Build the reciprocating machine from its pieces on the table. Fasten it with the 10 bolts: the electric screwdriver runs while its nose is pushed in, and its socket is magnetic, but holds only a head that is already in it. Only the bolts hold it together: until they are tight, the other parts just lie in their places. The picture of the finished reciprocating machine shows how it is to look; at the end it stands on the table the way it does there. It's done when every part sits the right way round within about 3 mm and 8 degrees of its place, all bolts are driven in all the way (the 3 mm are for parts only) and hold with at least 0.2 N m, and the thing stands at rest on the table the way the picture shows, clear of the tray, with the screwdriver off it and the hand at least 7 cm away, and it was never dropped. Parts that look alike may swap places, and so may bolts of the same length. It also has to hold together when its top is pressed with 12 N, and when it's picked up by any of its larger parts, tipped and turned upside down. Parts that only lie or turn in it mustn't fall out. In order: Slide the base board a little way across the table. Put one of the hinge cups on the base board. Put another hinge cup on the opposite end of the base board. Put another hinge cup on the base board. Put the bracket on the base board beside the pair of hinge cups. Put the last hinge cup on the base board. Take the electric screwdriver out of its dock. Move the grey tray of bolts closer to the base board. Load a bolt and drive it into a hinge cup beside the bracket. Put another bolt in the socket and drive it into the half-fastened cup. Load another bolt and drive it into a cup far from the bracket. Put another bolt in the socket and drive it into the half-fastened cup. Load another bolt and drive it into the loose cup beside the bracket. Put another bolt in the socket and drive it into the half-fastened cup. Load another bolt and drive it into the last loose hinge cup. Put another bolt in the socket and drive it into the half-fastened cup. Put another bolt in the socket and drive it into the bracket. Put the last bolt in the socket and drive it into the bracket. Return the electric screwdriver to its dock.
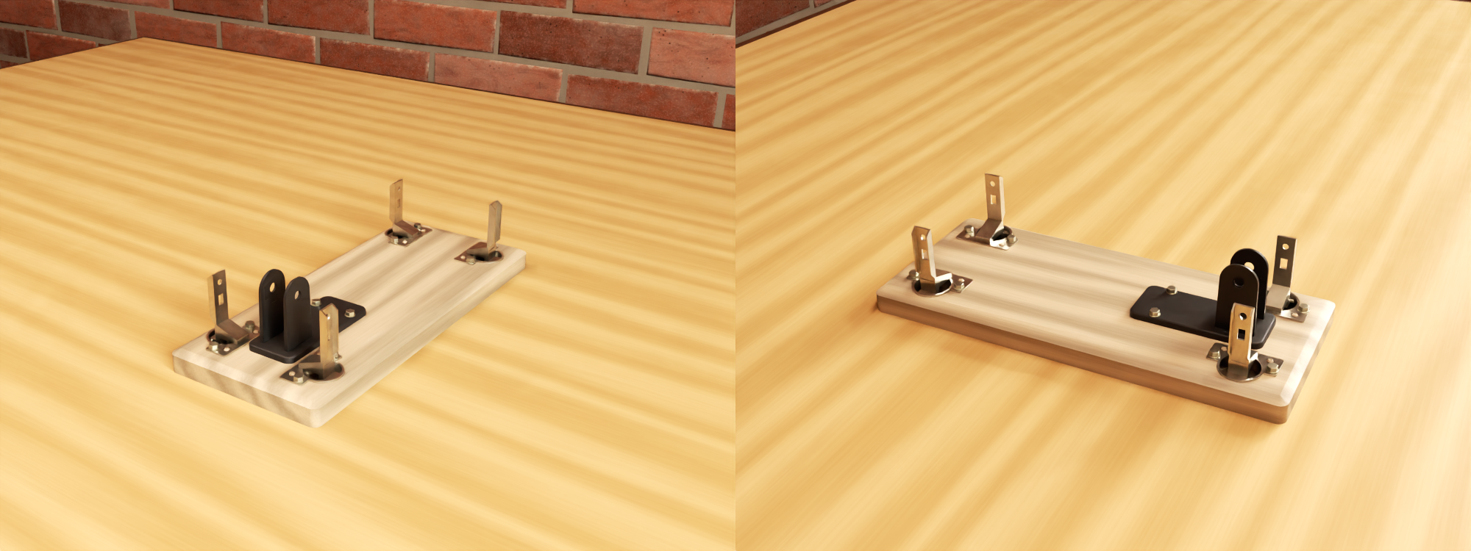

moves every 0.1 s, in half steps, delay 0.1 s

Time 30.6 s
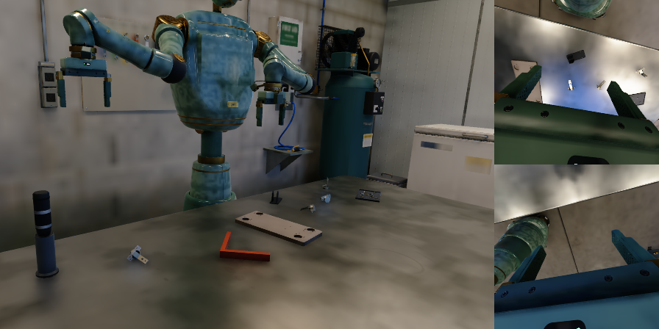C512 R386518515500600500425500434110e440487558 L525536609500600500575500566110e566494668

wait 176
L510498497500502500500
L529496492500506500500
L555494487501512498500e519482507
R501498502 L582488482501518498500e528470511
L604482478499522498500e533466516
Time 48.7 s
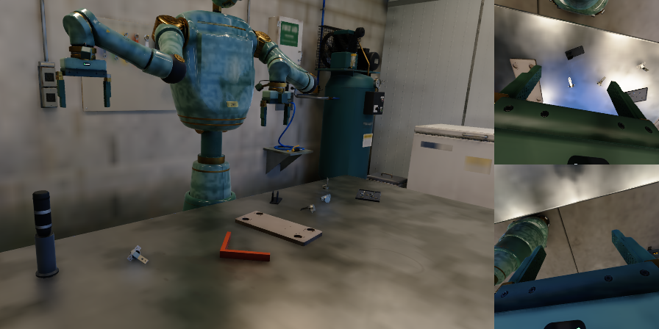C512 R386518515500600500425500434110e440487558 L534535607501600501579498561110e570490669

L618474478498524499500e537462521
L628466482496526499500e537458523
L629458486493526498500
L622456492491524498500e532460525
L609458498491522496500
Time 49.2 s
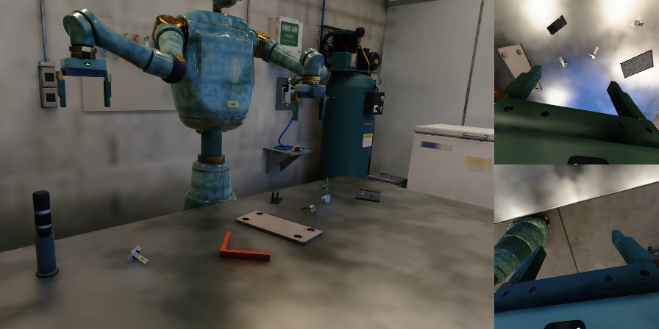C512 R386518515500600500425500434110e440487558 L564528602502600498590499543110e577482674

L590462503493518496500e520470521
L561472504495514497500
L534482503495508497500
L513492501498502499500
hold
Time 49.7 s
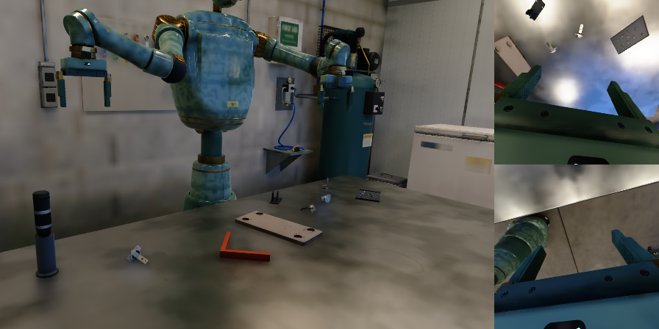C512 R386518515500600500425500434110e440487558 L585519602503600491596500528110e582475679

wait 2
L498500501
hold
R495500505503498503500
R491502513508496508500
R485504521514492513500
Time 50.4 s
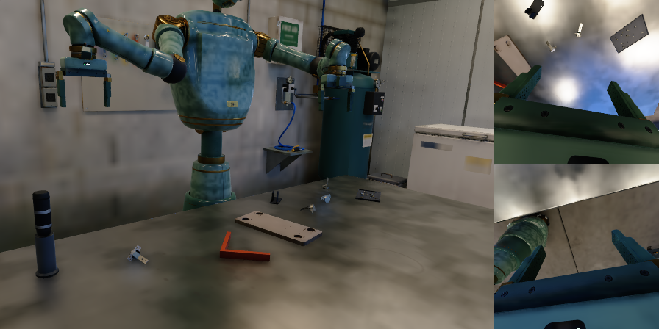C512 R386518515499600501426500433110e440487558 L585519602503600491596500529110e582475679

R479506529517488518500
R475504538525484522500
R469500546532482527500e500524515
R462492550537478531500
R457486555545476536500
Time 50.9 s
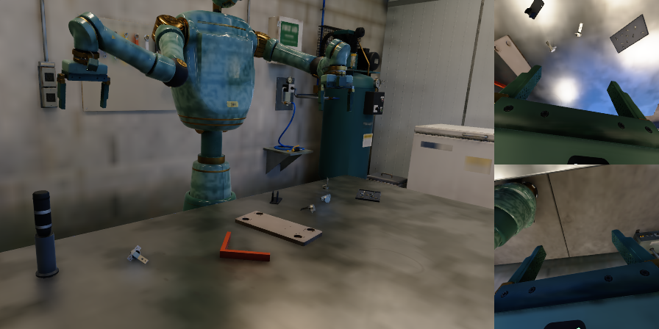C512 R380519524480596520434501425110e441491561 L585519602503600491596500529110e582475679

R458474559552474538500e500534525
R458458559558472540500
R461442556568470544500e501540533
R470424550577472546500e498544538
R483410538581474548500
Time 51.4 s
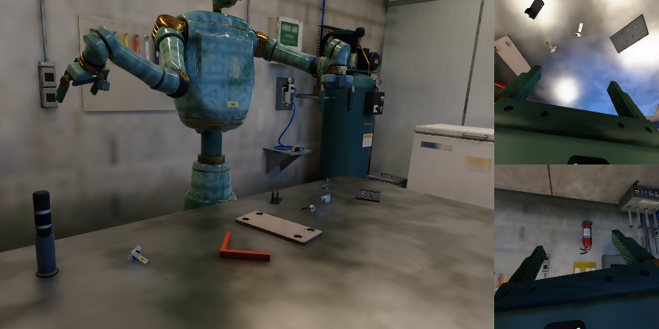C512 R368510540440562551452523415110e441501568 L585519602503600491596500529110e582475679

R502396522588478551500e496544547
R527386507596484555500e491546550
R557382487601490560500e490546556
R595384462603494567500
R644392436602498580500e489544565
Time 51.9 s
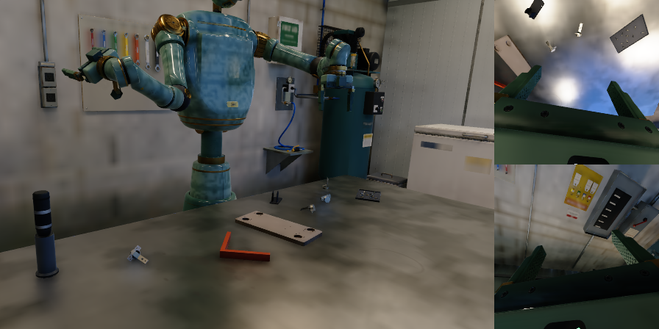C512 R372482544419476554444562445110e440513581 L585519602503600491596500529110e582475679

R707412413596494594500
R763440406582482604500
R786468423561464597500e494524555
R785484450545446583500e503514543
R776490479537430569500
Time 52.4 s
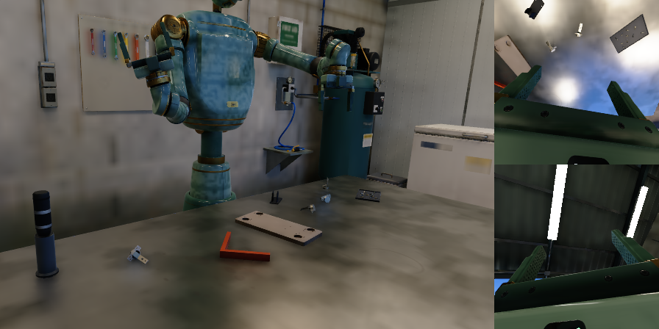C512 R431461523476403495407524474110e439522597 L585519602503600491596500529110e582475679

R770498510534422557500e506506523
R759506540536424550500
R741516563540428547500
R712526571541438545500
R677532564542450540500
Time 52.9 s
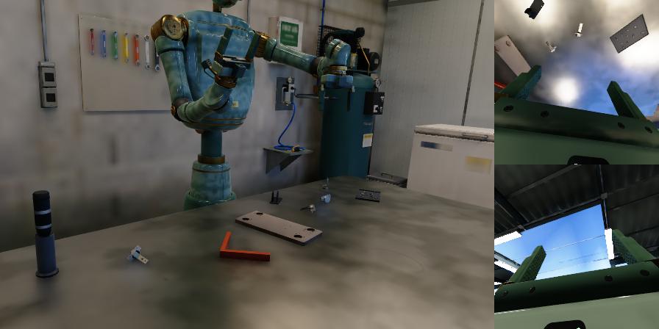C512 R503461527540414469439500421110e442523603 L585519602503600491596500529110e582475679

R638538542543462538500
R603548512544472540500
R571558479543484542500
R543568453544492546500
R520578435543498551500e447464404
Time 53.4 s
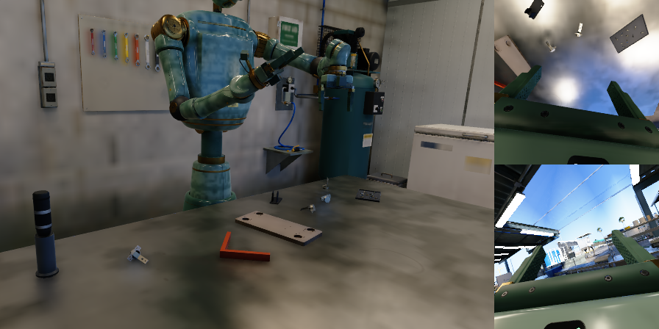C512 R539473534576450460464518409110e440521596 L585519602503600491596500529110e582475679

R496586422539504554500
R475592424538506558500
R453592426539508560500e445442420
R435590435537510560500
R419586447535510559500e450438437
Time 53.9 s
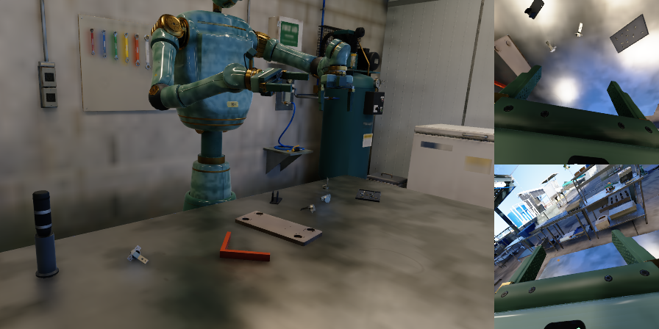C512 R537497515585510448448529420110e426510573 L585519602503600491596500529110e582475679

R411580462534510557500
R411572478536508557500e467442455
R421560500539506552500e479444462
R435550520538504548500
R450542538537500544500e506464476
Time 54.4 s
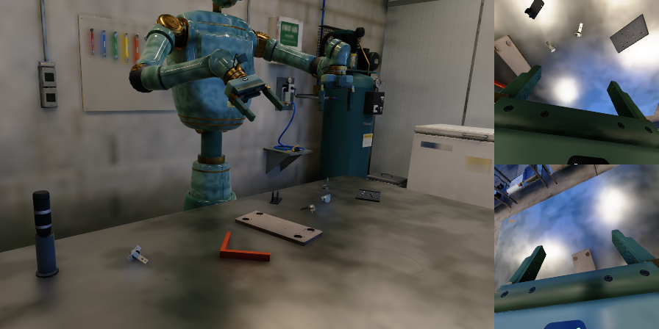C512 R514519507561566455429521433110e415494560 L585519602503600491596500529110e582475679

R469534554535496538500
R484524562532494535500e529474484
R496514569527492532500
R504506569525490531500
R510502568522488527500
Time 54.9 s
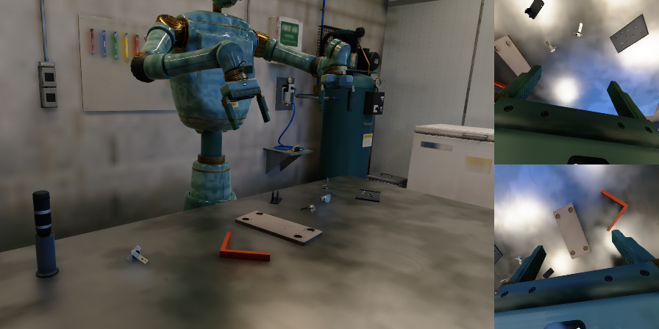C512 R505527521533592481424514436110e420487556 L585519602503600491596500529110e582475679

R513496565517488526500
R514492560513488524500
R514488552510486520500
R512488544507488517500
R510490537506490515500
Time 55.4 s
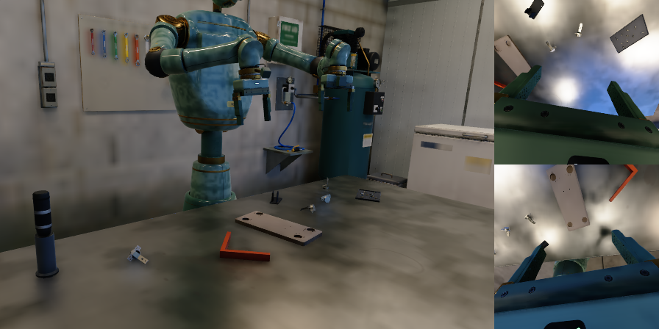C512 R507527537511599497430506429110e431483554 L585519602503600491596500529110e582475679

R508490529503490512500
R506490521503492510500
R504492515502494508500
R503496510
hold
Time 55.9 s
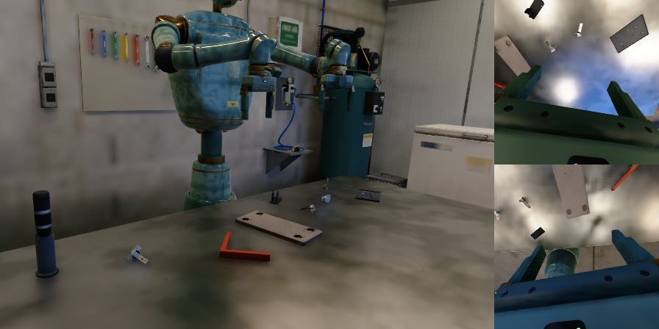C512 R509524544500600501436501424110e438479554 L585519602503600491596500529110e582475679

hold
hold
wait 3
R498504501 L500504500e504496501
R498514501e498504494 L500514500
R500524500 L501524502
